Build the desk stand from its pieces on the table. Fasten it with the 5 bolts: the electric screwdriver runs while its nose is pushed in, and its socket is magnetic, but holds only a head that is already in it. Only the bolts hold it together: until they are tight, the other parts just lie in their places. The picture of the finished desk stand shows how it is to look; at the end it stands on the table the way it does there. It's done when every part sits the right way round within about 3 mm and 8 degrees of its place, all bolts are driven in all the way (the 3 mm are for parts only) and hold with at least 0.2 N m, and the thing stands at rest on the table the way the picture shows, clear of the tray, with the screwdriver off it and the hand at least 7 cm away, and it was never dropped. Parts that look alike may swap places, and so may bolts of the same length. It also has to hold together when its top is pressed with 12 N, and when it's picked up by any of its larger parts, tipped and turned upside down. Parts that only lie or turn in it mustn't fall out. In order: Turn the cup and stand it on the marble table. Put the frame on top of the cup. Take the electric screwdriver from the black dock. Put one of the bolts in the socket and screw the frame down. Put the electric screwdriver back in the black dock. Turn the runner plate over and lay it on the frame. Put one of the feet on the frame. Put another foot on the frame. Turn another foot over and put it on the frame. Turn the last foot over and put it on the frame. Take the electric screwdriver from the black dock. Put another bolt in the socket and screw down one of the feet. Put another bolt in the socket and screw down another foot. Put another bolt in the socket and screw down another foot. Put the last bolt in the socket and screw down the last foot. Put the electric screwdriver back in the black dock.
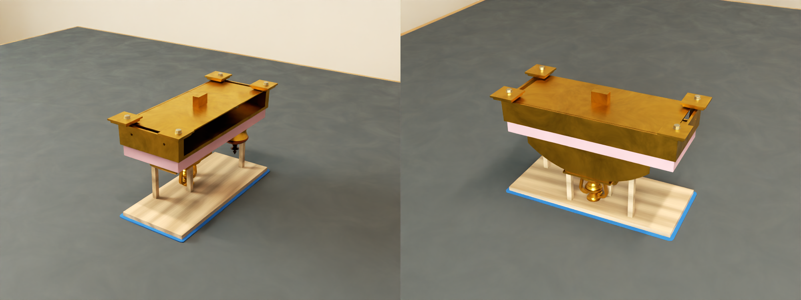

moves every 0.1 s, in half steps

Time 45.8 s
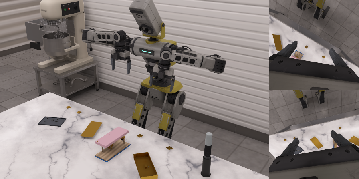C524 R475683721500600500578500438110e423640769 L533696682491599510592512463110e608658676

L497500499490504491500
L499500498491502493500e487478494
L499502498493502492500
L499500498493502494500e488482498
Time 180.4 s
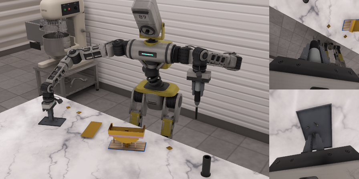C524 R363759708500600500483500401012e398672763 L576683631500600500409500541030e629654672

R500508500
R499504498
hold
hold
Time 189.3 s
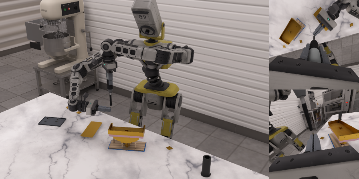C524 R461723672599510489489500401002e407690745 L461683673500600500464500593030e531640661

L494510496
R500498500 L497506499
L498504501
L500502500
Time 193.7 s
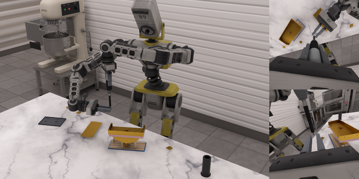C524 R461723672599510489489501401016e407690745 L460682672500600500464500593030e530640662

L500468500
L500482500
hold
hold
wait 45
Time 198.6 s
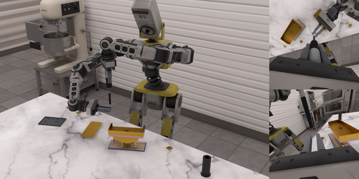C524 R461723672599510489489501401016e407690745 L460679672500600500464500593030e530638663

R492500501 L501500493500496500500
R481500501 L505502481500492500500
R479498502 L511508459500482500500
L518514437500472500500
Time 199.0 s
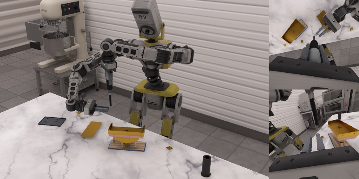C524 R458723673599510489489501401016e407690745 L462681666500600500455500589030e532639661

L523520422498464501500
L523522413498458501500
L523522413498458501500
L523518418500464500500
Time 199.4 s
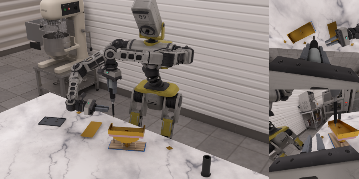C524 R458723672599510489489501401016e407690745 L467686647500600499431501572030e537642657

L518516437500472500500
L510514460498482501500
R500500500 L503512481498490501500
L502510495
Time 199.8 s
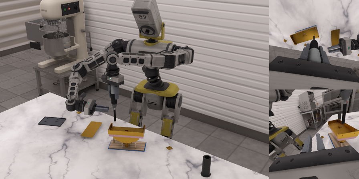C524 R458723672599510489489501401016e407690745 L469689639500600499422500563030e539644656

L502508499
L503504501
hold
hold
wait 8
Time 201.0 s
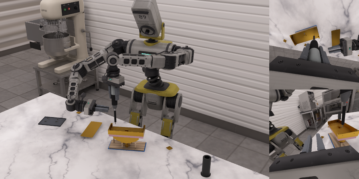C524 R458723672599510489489501401016e407690745 L469690640500600499423501563030e539645655

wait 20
L500502500
L499512503
L499522503
L498528501
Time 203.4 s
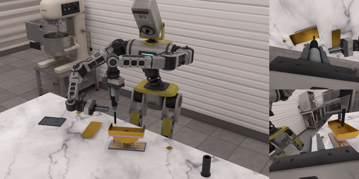C524 R458723672599510489489501401016e407690745 L469693640500600499423501563030e539646655

L498526501
L498520501
L497512499
hold
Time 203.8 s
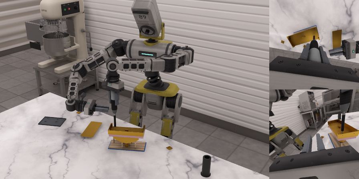C524 R458723672599510489489501401016e407690745 L468698640500600499423500563030e539649655

L500502500
L500502500
L500502500
L500502500
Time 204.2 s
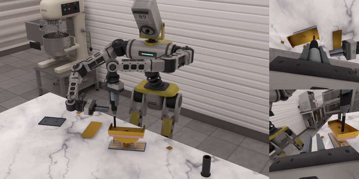C524 R458723672599510489489501401016e407690745 L468699640500600499423501563030e539649655

hold
L501500502
L501502502
hold
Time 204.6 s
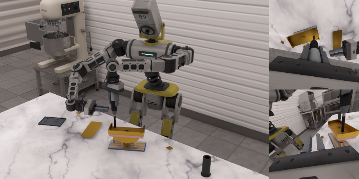C524 R458723672599510489489501401016e407690745 L468699640500600499423501563030e539649655

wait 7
L500500500
L500496500
L500494500
L500494500
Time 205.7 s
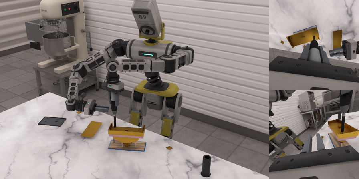C524 R458723672599510489489501401016e407690745 L468699640500600499423501563030e539649655

hold
L500500500
hold
hold
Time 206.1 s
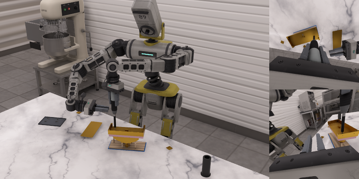C524 R458723672599510489489501401016e407690745 L468699640500600499423501563030e539649655

L500500500
hold
L500500500
L501500502
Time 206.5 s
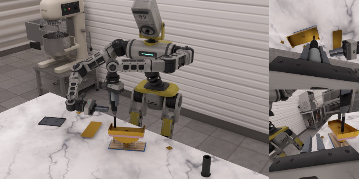C524 R458723672599510489489501401016e407690745 L468699640500600499423501563030e539649655

hold
hold
L500498500
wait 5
L500496500
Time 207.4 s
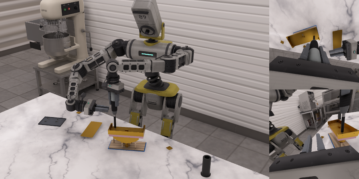C524 R458723672599510489489501401016e407690745 L468699640500600499423501563030e539649654

hold
L498496501
L497500499
L499502498
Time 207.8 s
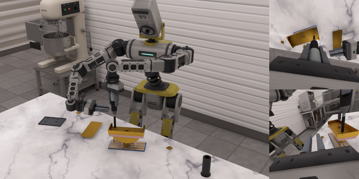C524 R458723672599510489489501401016e407690745 L468699640500600499423501563030e539649655

L500504500
hold
L498498501
L499498498
